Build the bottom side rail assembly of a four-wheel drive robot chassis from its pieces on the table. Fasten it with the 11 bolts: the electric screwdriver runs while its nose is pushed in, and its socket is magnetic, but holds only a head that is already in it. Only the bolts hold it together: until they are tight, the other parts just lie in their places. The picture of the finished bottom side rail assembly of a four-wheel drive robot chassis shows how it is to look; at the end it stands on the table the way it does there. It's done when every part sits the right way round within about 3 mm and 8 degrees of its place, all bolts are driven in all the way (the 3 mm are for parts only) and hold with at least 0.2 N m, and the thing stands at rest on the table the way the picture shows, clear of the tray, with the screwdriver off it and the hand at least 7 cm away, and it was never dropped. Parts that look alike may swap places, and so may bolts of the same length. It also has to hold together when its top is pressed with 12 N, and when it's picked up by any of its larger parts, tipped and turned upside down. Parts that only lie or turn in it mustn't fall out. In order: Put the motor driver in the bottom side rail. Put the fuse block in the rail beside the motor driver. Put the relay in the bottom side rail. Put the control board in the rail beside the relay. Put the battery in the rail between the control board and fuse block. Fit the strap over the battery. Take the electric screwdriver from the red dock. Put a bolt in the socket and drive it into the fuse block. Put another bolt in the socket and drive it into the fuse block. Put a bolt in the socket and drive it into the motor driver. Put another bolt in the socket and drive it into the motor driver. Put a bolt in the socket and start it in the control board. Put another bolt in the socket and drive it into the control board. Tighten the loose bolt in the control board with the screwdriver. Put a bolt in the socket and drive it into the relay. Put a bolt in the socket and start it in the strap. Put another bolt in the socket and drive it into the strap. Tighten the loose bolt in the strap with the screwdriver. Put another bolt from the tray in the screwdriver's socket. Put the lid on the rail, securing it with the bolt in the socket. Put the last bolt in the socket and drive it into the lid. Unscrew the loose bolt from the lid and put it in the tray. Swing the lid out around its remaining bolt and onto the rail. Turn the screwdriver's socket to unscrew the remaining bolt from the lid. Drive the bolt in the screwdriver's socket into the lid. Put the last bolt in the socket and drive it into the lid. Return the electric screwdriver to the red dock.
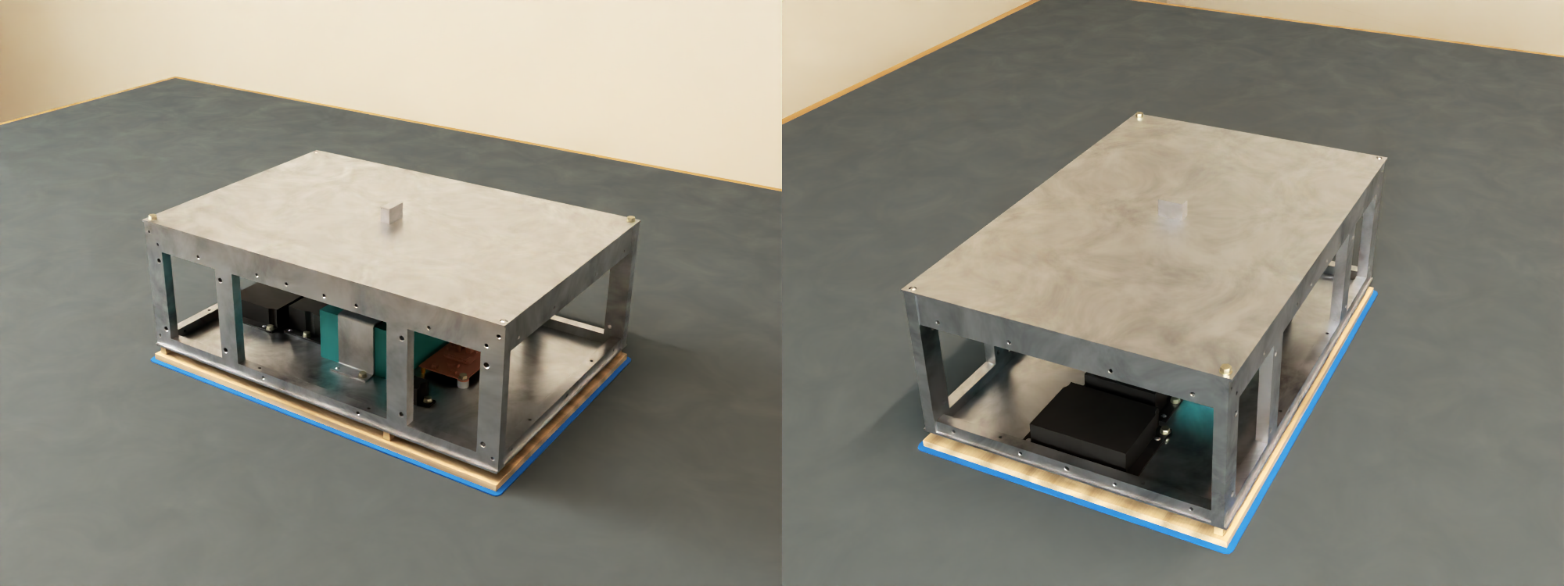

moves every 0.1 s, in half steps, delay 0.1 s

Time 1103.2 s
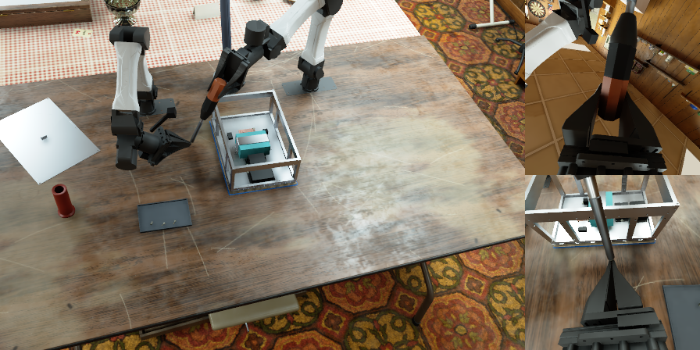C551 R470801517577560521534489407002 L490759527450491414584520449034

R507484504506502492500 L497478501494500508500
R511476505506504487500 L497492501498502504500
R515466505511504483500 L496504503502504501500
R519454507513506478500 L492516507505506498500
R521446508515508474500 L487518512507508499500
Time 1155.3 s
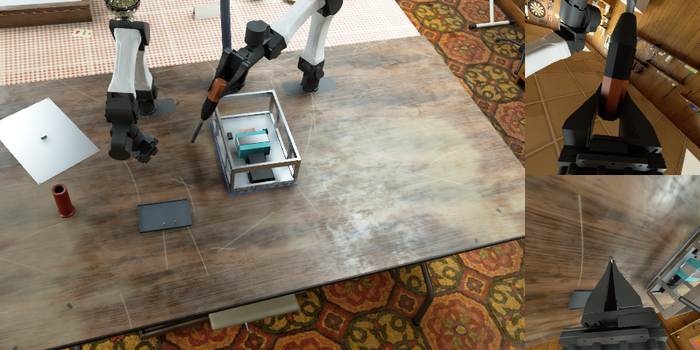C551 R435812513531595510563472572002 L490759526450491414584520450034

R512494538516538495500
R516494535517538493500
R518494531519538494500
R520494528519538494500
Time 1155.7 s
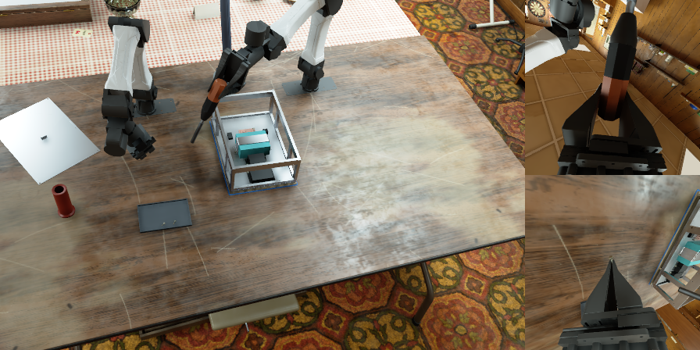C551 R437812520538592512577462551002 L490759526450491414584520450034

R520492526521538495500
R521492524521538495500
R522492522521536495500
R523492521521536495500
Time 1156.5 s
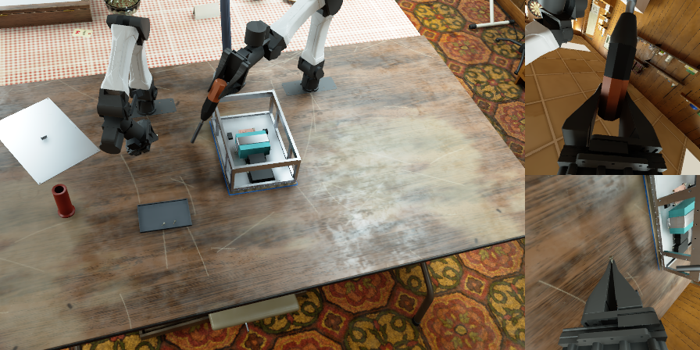C551 R445809527552584515585448498002 L490759526450491414584520450034

R525490504527534496500
R523488503527534496500
R524488501527534496500
R523490498527532496500
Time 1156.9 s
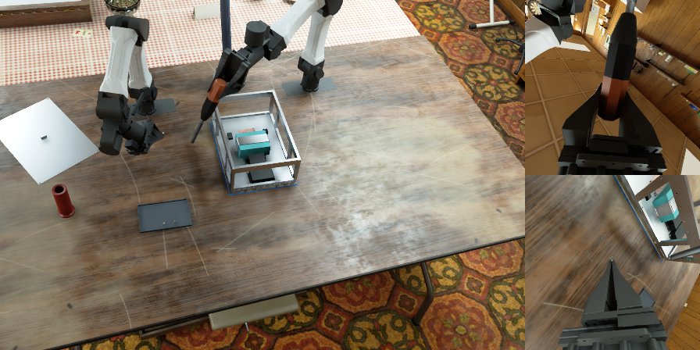C551 R449807528558579517580448471002 L490759526450491414584520450034

R527490496527532496500
R528488494529532497500
R526490488529532497500
R525492486530530497500
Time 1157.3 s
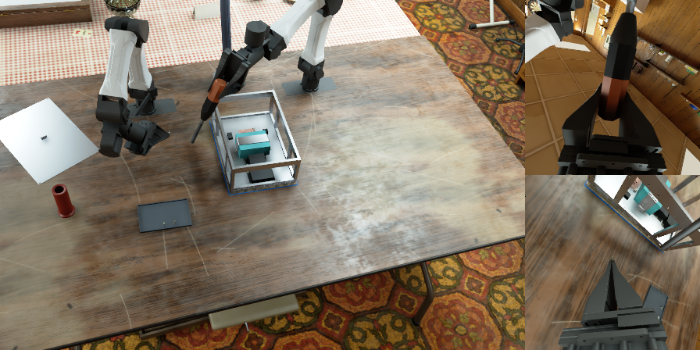C551 R454805527565574518569453446002 L490759526450491414584520450034

R527492482530530497500
R528490480530530497500
R527492478531528496500
R528494476531526496500
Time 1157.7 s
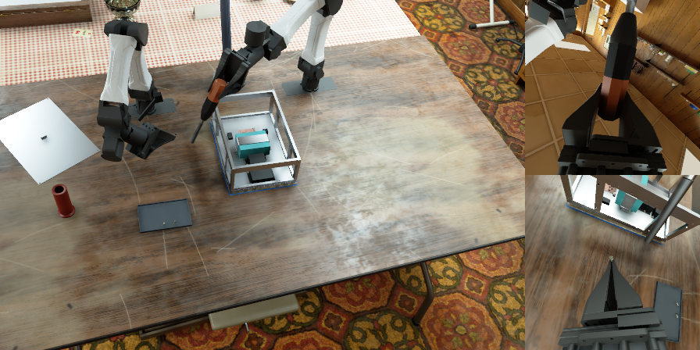C551 R458803524570569519556464425002 L490759526450491414584520450034

R531496473533526497500
R534498472530526497500
R535500471528524498500
R536502473523518498500
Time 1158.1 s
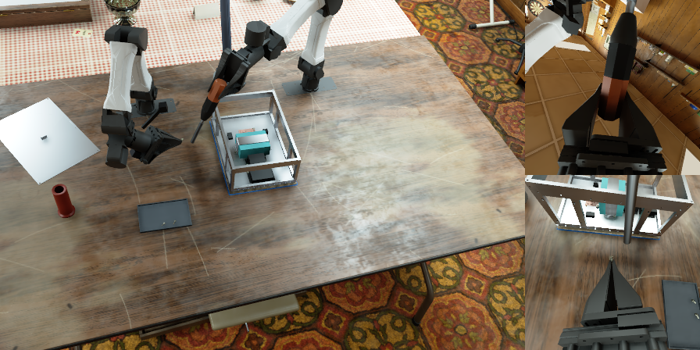C551 R464803519575562521541480411002 L490759526450491414584520450034

R531502482517512497500
R525502490512508499500
hold
hold
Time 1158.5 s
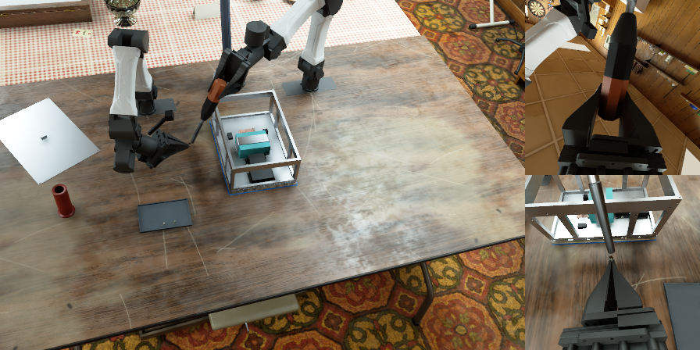C551 R469803516577559522534490407002 L490759526450491414584520450034

R503500499
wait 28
R501496498
R504492497
R503492499
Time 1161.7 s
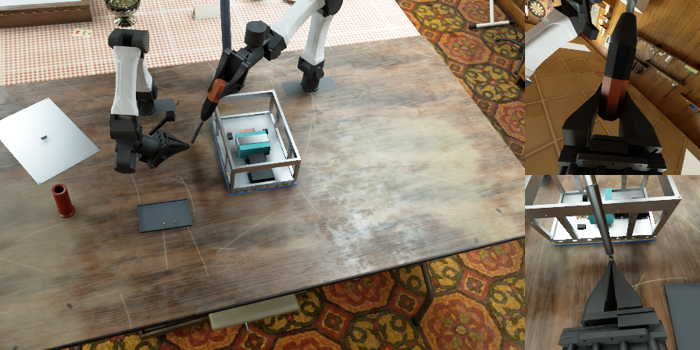C551 R470803516577559522534490407002 L490759526450491414584520450034

R502492501
R504490502
R502490501
R502492501
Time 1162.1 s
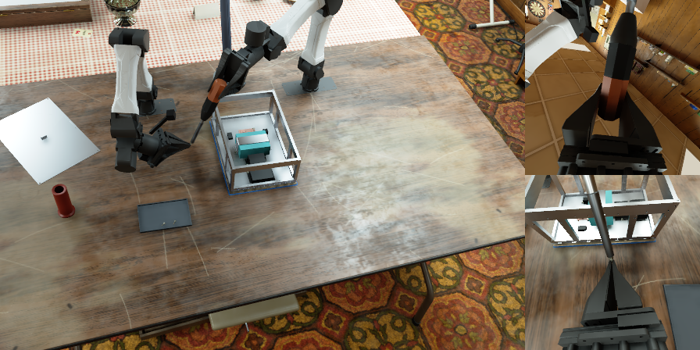C551 R470802516577559522534490407002 L490759526450491414584520450034

R504492502
hold
hold
R502494501
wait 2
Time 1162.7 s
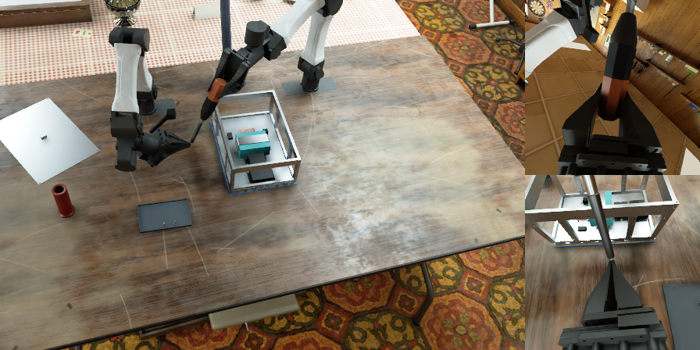C551 R470801516577560522534490407002 L490759526450490414584520449034

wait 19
L500458500489500512500
R504490502502502496500 L499462502
R505486503504502493500 L497470501491500509500
R507480504507502490500 L497484501496502504500
R511470505509504487500 L496498503499502502500
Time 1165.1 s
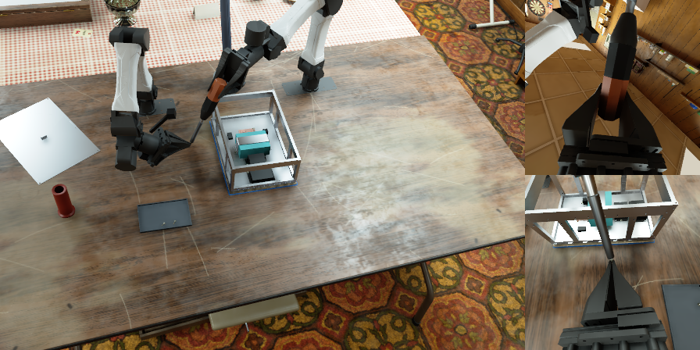C551 R470801516577560521534489407002 L490758526451490414584520449034

R517456506512506481500 L495514506505504498500
R521446508514508476500 L494522508508506497500
R523442507516508472500 L485522512509510500500
R523440507516508472500 L478518516510512503500
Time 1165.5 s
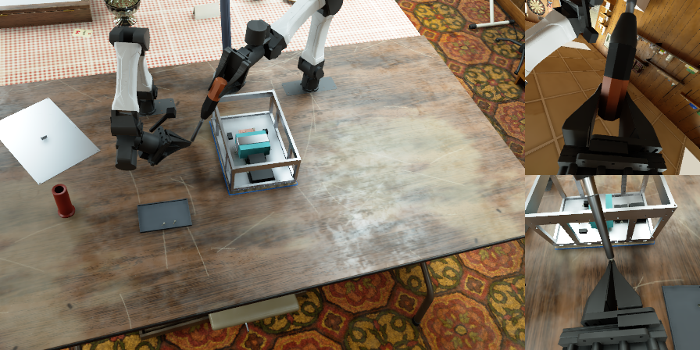C551 R471800517578559522534490406002 L490758527451489414584521450034

R523442507518508473500 L477512515508514506500
R519450507514508476500 L479506514505512507500
R512470504510504485500 L486490511500508509500
R506486501504502493500 L495476506495504511500
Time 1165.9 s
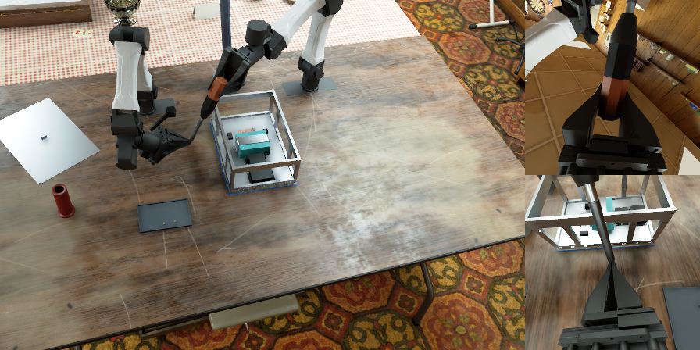C551 R471799517578558522534491406001 L490758527451489414584521449034

R502498501501502498500 L499470502492502512500
R498506499499500502500 L501464498490500511500
R496510498498500504500 L501458498489500512500
R496510498 L499452502487500513500
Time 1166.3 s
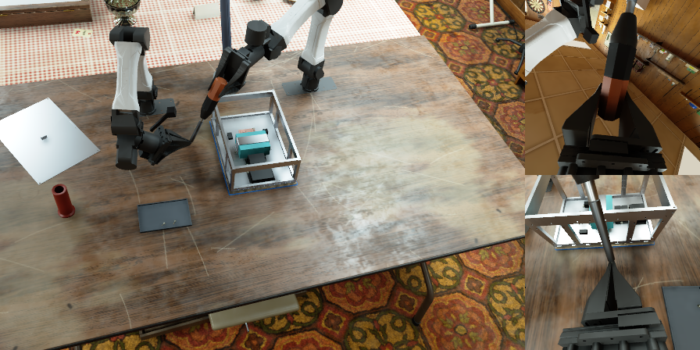C551 R471799517578559522534490406001 L490758527451489414584521449034

R496510498 L499452502
R499508497498498504500
hold
R497506496
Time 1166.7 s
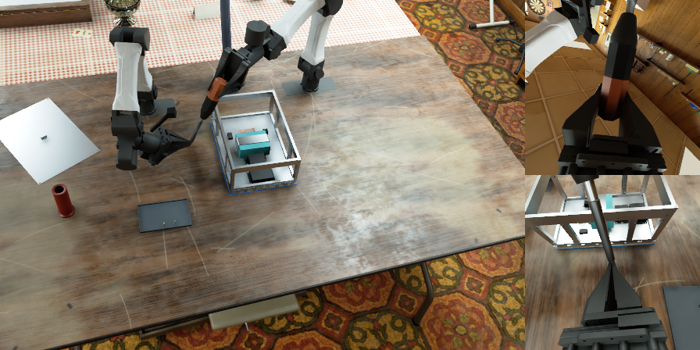C551 R471800517578559522534490407001 L490758527451489414584520449034

hold
hold
hold
hold
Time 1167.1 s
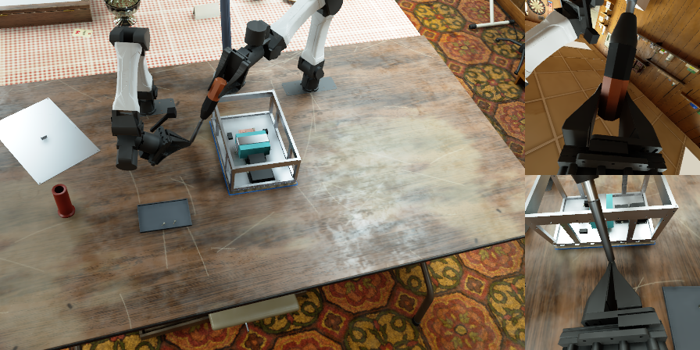C551 R471800517578559522534490407001 L490758527451489414584520449034

hold
hold
hold
hold
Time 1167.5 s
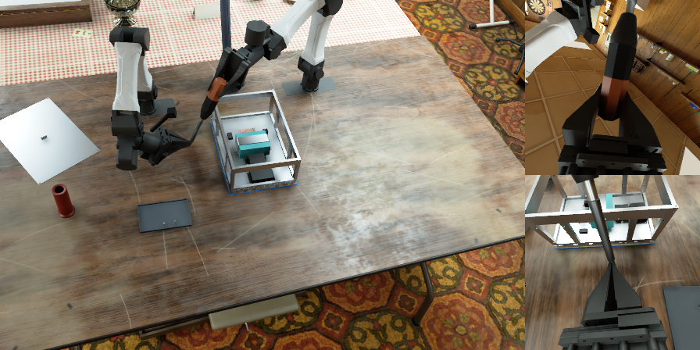C551 R471800517578559522534490407001 L490758527451489414584520449034

hold
hold
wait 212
R498504499499500502509
R497502501500500500500
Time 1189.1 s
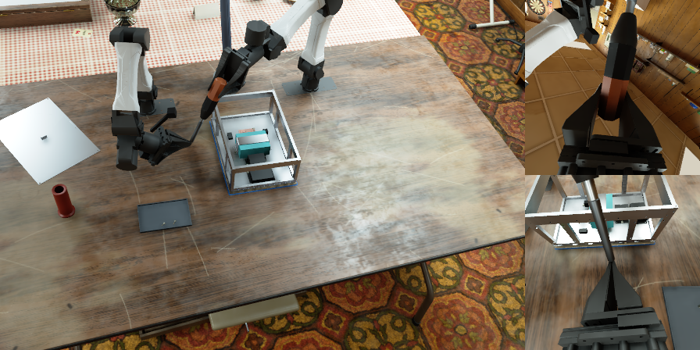C551 R471800517578559522534490407002 L490758527451489414584520449034

hold
R500500500
R498500499 L504446504
R491500495 L510442507488500514500
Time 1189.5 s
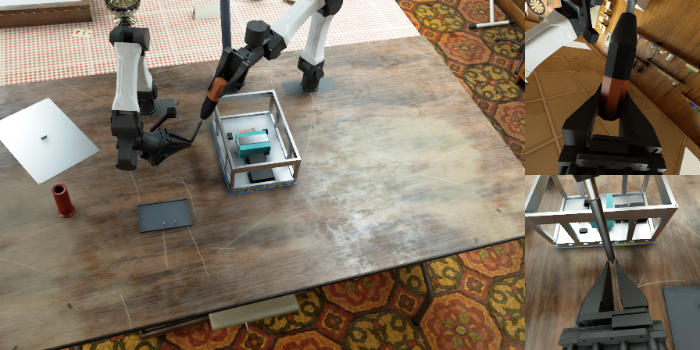C551 R471800517578559522534490407011 L490758527451489414584520449034

R488502489499498502500 L521438515490500511500
R483504480499498506500 L537432523492500507500
R481510466495496513500 L558426532494500504500
R479516453494492521500 L575426538494498499500
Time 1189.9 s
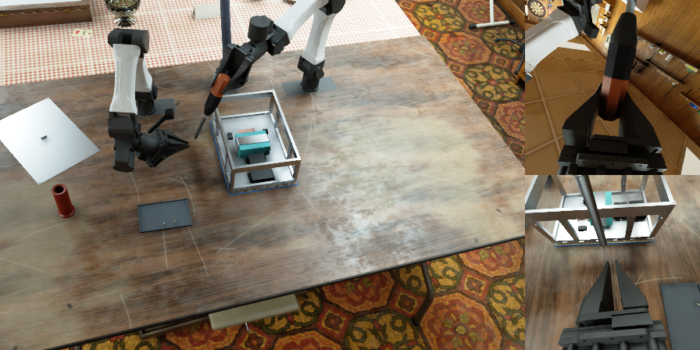C551 R469800515577560522535490407011 L493755529450491414584519450034

R478522442491490527500 L589434541496496496500
R477528430490490533500 L600442541497496492500
R481534423488492537500 L602456538499494488500
R484538420489492539500 L601470535500494487500
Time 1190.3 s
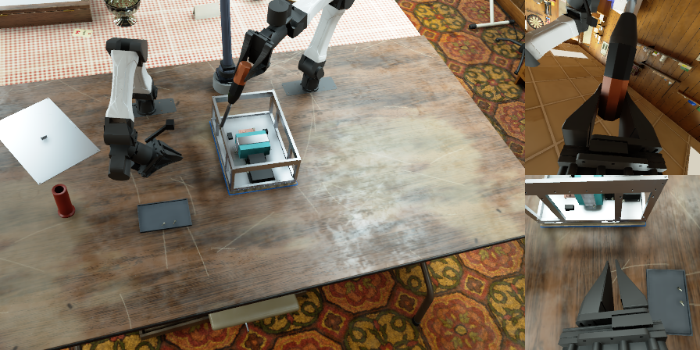C551 R465804504564573522541491409011 L510750537452501412587514452034

R485538419488494541504 L595486525503494486500
R483538418488494541500 L580504514503496486500
R482538417487494538500 L564520498505496487500
R482536417486492538500 L547530486503496490500
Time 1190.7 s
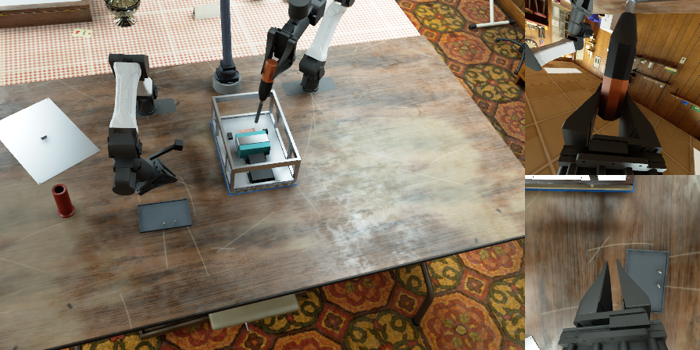C551 R462810488542589518546496411015 L529753543457516411590505457034

R482534419485492539500 L530536477498496495500
R483536422483494538500 L515536474494498499500
R484536429484494537500 L501530476492498503500
R486528439485494530503 L491516482
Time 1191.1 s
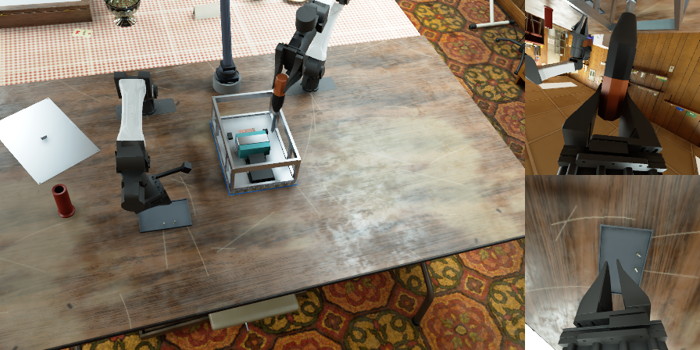C551 R459816475521597512550500413015 L537764543461527412591501459034

R490520453487496525500 L487500487
R495514466491498518497 L486488488
R498510481495500511500 L488478489
R500506491
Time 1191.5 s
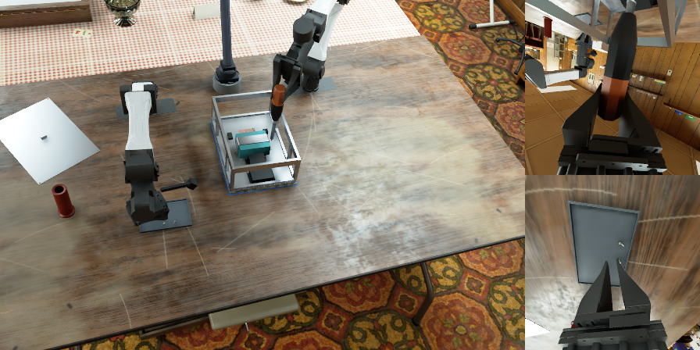C551 R457821464500600503552502415014 L537774542461530413591501460034

L493466487
hold
R500500500
R500500500499500502503
